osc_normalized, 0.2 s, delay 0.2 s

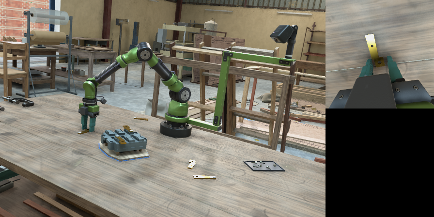R 334 -315 13, 0 0 -100, 5 -100 0, 40. Camera 1481 820 532, -83 -51 -23, -54 83 10

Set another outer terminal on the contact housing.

[0.000, 0.000, 0.000, 0.000, 0.000, 0.000, 1.00]
